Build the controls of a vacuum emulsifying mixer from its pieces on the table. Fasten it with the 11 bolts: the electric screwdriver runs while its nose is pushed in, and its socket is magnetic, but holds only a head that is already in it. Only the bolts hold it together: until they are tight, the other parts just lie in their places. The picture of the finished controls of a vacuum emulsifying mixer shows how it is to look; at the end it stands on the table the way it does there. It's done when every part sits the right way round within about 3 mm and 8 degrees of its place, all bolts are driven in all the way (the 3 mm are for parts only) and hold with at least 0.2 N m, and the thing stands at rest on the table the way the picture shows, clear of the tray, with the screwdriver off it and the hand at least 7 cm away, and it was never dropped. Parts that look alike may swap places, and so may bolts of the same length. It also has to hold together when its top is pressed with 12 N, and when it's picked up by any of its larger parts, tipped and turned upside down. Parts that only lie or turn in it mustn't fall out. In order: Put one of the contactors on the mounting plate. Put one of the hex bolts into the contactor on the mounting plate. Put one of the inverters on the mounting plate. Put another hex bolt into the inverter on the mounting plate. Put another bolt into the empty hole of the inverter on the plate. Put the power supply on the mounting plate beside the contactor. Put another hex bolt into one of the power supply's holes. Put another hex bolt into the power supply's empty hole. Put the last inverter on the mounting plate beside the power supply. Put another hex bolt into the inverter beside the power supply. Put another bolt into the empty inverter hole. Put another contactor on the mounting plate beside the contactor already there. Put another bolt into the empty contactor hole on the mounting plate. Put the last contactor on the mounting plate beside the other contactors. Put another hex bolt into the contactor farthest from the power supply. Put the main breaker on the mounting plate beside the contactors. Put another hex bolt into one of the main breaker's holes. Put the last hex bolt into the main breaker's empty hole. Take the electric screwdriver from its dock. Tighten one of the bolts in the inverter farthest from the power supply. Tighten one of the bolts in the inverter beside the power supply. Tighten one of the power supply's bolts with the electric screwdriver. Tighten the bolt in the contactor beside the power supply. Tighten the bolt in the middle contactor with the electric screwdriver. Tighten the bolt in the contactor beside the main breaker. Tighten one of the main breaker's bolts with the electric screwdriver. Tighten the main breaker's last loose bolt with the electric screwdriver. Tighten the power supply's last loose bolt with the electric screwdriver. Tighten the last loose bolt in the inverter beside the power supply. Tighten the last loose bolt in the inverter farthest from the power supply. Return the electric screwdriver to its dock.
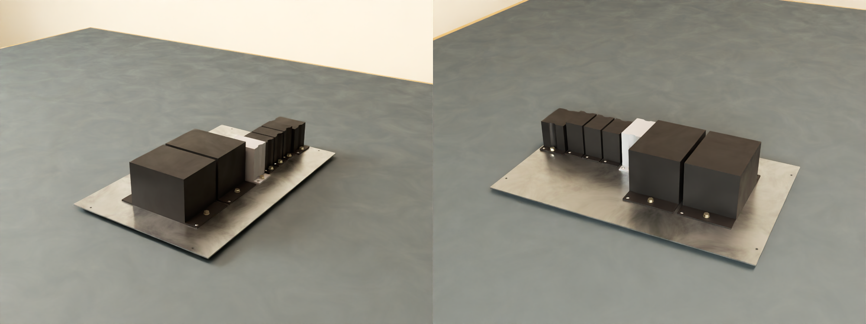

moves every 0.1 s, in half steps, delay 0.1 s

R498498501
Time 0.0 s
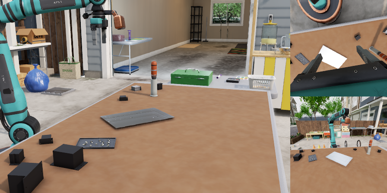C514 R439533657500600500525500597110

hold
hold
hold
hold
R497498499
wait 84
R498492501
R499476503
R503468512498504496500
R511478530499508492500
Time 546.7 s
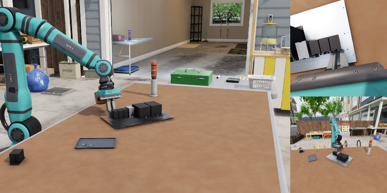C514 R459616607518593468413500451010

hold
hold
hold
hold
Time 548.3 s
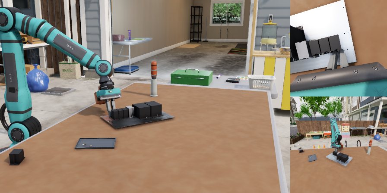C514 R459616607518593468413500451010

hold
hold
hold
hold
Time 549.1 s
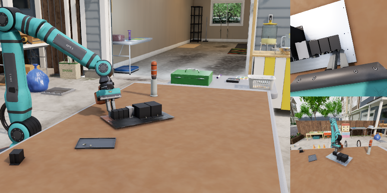C514 R459616607518593468413500451010

R494474507
R490456511
R481438511500504500500
R471430498503512501500
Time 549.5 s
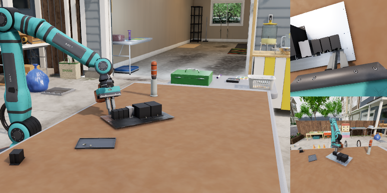C514 R457610609518593468413500451010

R455430472503522503500
R446440445505532502540
R443460429506538504540
R444478422508542503537
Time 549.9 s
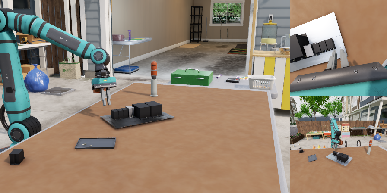C514 R450600603512594469407500464033

R450488419508544503500
R450494419507544501500
R451496419507544501500
R449498418507544501500
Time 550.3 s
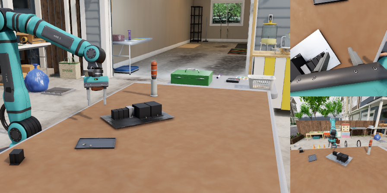C514 R441598588503596472401500490060

R450496419507546501500
R450496419506544499500
R450496419508544499500
R451496417508544499500
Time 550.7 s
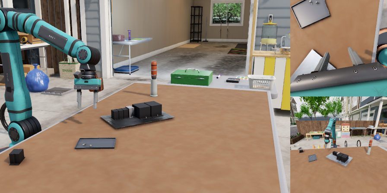C514 R433598574496597478402500518060

R450496415505544498500
R452496416505544498500
R453496418505544498500
R454496420507544497500
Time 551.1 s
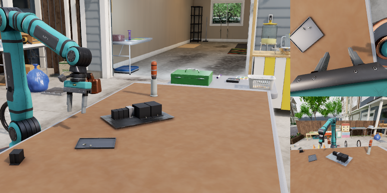C514 R423597556492599485412500547060

R455498417507544495500
R453500418505544496500
R453500418505544496500
R455500422504544494500
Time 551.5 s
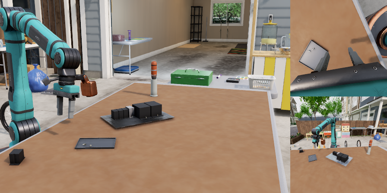C514 R416597543492599491426500567060

R457498421504544494500
R457496421504544494500
R456496419504542494500
R454496420503542492500
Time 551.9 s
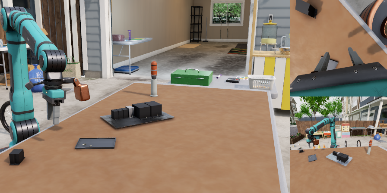C514 R408597528494600497448500585060

R455496422501544493500
R453496422501544493500
R454494420501544493500
R455498417500542491500
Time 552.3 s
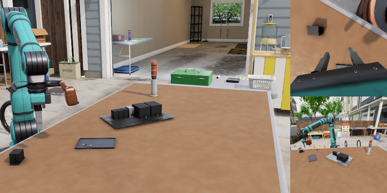C514 R399597511500600500476500597060

R455506413499538494500
R460516417499530494500
R464528428498520496500
R471534449
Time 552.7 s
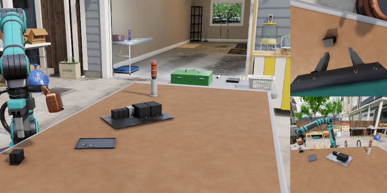C514 R393599497504600501495499600060

R481536471
R490528487
R496514495
hold
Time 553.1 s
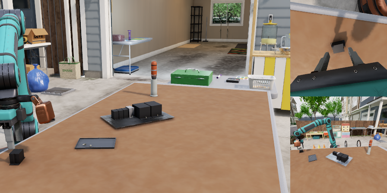C514 R390605492504600500498500600060

hold
R499498503
hold
hold
hold
